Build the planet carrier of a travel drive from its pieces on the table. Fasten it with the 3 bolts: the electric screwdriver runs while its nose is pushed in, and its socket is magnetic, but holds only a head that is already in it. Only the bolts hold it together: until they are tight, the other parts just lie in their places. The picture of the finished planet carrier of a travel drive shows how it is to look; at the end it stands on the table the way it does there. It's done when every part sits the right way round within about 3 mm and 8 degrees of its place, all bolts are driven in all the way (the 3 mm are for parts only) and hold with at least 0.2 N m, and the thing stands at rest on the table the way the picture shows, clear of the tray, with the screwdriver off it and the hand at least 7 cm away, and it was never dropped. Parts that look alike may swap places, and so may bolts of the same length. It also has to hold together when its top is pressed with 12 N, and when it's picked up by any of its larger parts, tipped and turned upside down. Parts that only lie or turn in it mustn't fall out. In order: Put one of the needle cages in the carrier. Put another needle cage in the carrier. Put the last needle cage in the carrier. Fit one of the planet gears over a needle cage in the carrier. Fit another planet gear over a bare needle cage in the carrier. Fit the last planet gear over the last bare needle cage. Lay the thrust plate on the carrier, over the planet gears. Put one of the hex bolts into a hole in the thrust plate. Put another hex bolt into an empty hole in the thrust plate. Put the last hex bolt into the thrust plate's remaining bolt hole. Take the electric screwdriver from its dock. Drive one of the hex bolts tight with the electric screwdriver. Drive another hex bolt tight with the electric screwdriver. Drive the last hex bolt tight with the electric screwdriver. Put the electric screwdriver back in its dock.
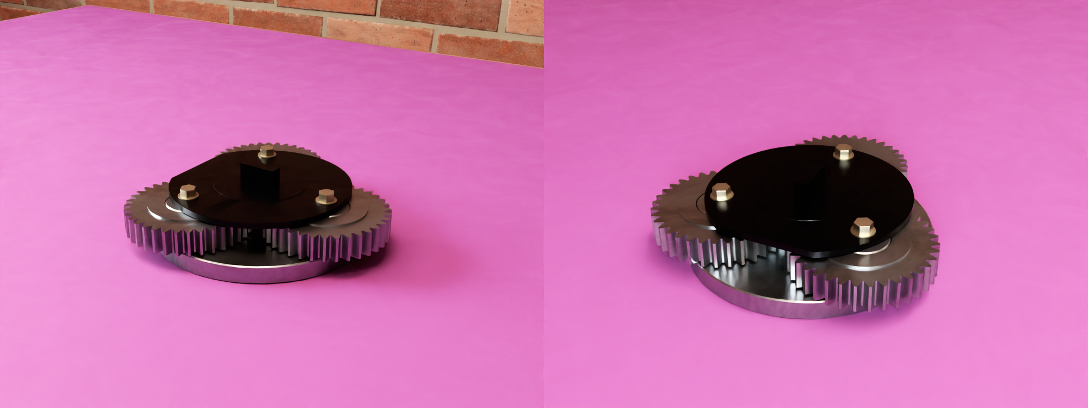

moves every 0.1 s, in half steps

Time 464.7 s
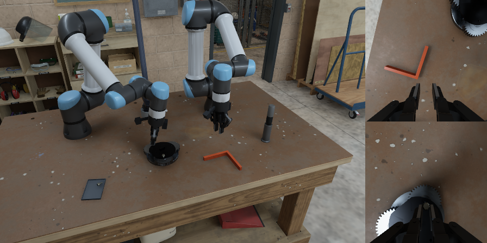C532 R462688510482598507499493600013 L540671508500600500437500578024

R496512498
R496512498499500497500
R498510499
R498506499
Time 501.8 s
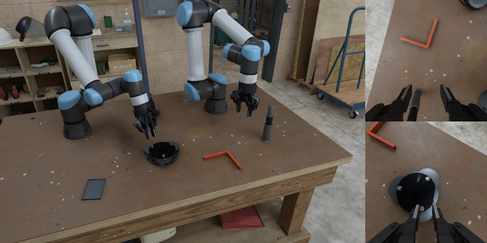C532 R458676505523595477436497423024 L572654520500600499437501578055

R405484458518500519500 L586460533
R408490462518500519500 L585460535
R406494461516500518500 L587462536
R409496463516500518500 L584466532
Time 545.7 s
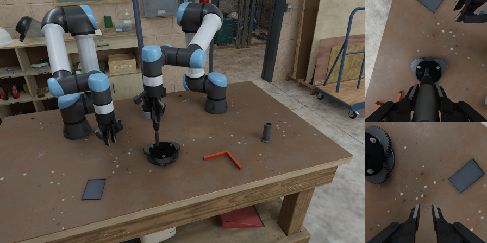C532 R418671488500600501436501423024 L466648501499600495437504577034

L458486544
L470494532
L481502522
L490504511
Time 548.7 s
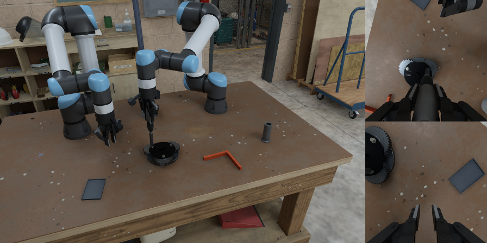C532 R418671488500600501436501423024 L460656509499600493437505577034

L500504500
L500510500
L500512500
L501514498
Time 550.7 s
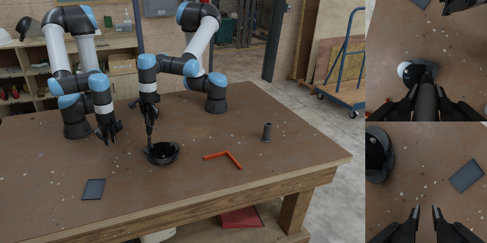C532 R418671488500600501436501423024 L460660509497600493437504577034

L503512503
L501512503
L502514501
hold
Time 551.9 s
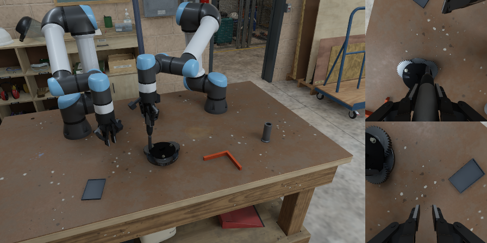C532 R418671488500600501436501423024 L460660509498600493437504577034

L500514500
hold
hold
L501514503
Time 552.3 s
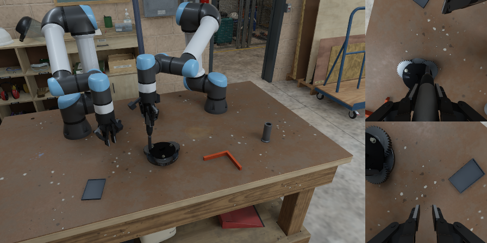C532 R418671488500600501436501423024 L460660509499600493437504577034

hold
hold
hold
hold
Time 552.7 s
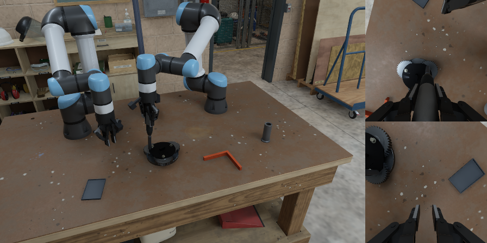C532 R418671488500600501436501423024 L460660509498600493437504577034

hold
hold
hold
hold
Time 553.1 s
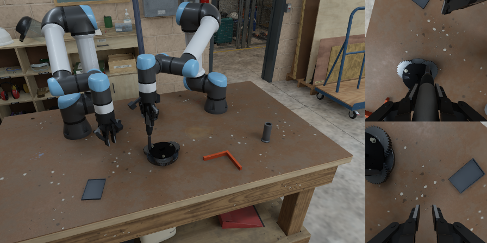C532 R418671488500600501436501423024 L459661509498600493437504577034

hold
L502514501
hold
L502516501
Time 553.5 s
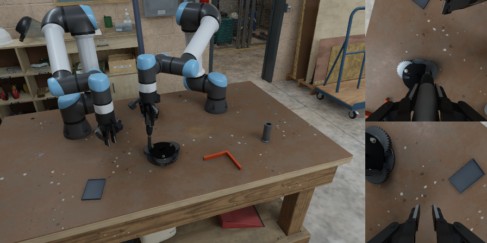C532 R418671488500600501436501423024 L460661509498600493437504577034

hold
hold
L503514503
hold
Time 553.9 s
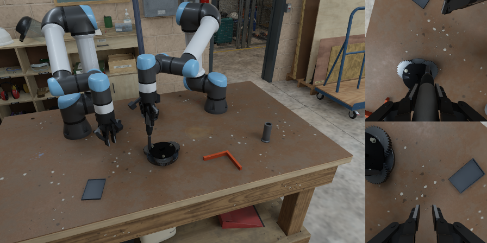C532 R418671488500600501436501423024 L460661509498600493437504577034

L502514501
hold
hold
hold
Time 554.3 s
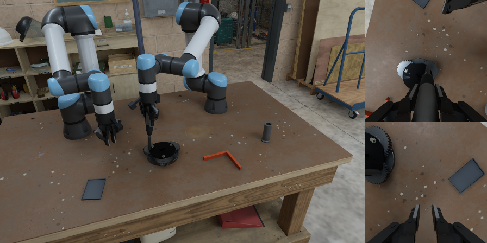C532 R418671488500600501436501423024 L460661509498600493437504577034

hold
hold
hold
hold
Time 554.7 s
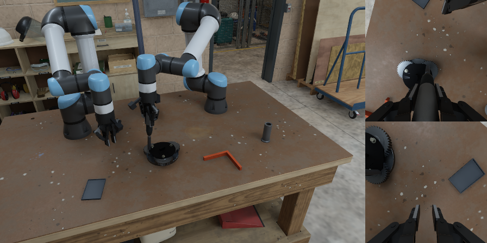C532 R418671488500600501436501423024 L460661509498600493437504577034

hold
L502510501
L504506502
L501498503
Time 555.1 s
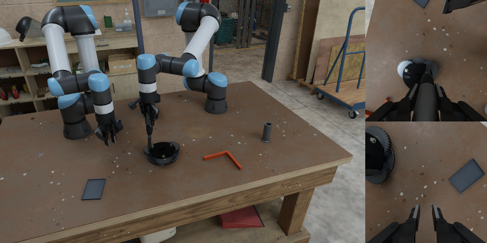C532 R418671488500600501436501423024 L460660509498600493437504577034

L499490502
L499486502
L499480502
L498478499
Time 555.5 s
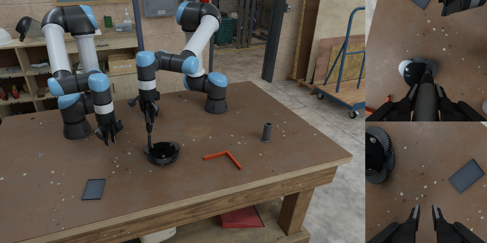C532 R418671488500600501436501423024 L460657509499600493437505577034

L498480499
L500480500503500499500
L500478500
L500478500
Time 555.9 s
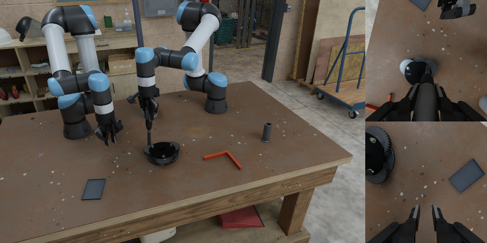C532 R418671488500600501436501423024 L460653509499600494437504577034

L500480500
L502482501
L502482501
L502484501
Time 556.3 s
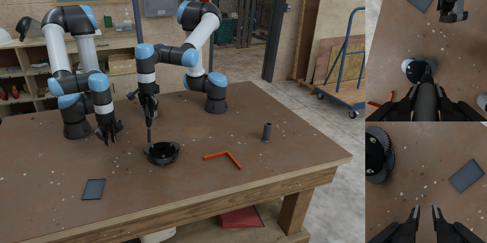C532 R418671488500600501436501423024 L460649509499600494437504577034

L500488500
L500492500
hold
hold
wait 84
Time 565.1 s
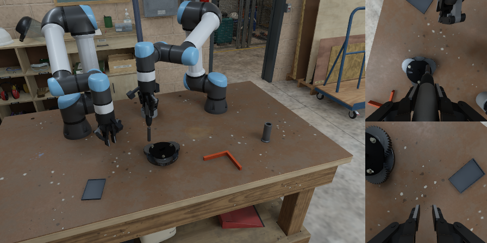C532 R418671488500600501436501423024 L460648509499600494437504577034

L500502500502500496500
L499508502503500493500
L497516501504500491500
L499520502504500491500
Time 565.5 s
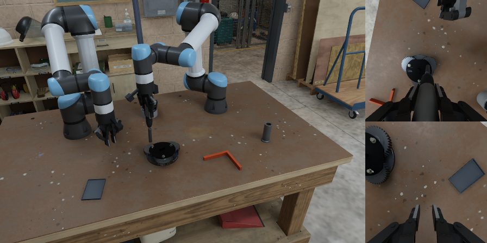C532 R418671488500600501436501423024 L460651509505600497437505578034

L499522502503500493500
L497520501502500496500
L497516501501500498500
L499512502
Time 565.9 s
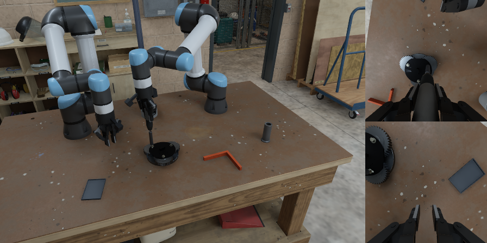C532 R418671488500600501436501423024 L459655510508600498437506578034

L502506501
hold
hold
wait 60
L501500503
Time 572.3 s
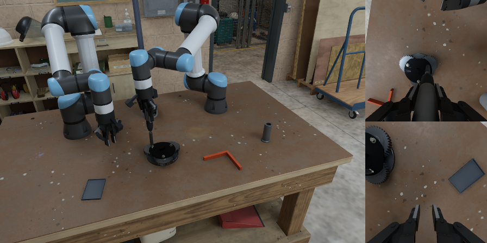C532 R418671488500600501436501423024 L460655510508600498437506578034

hold
L501500503
hold
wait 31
L500504500
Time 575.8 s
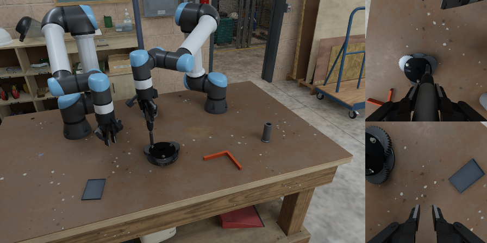C532 R418671488500600501436501423024 L460656510508600498437506578034

L500510500
L500512500
L500514500
hold
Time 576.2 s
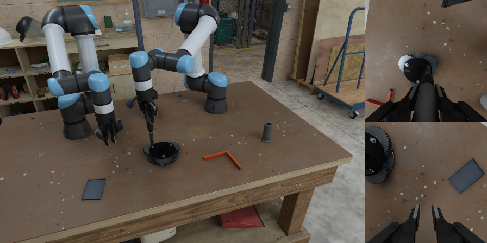C532 R418671488500600501436501423024 L460657510508600498437506578034

hold
L502510501
L502512501
hold
L500514500
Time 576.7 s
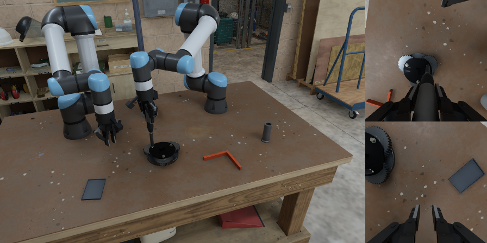C532 R418671488500600501436501423024 L460657510508600498437506578034

hold
hold
hold
L502512501
hold
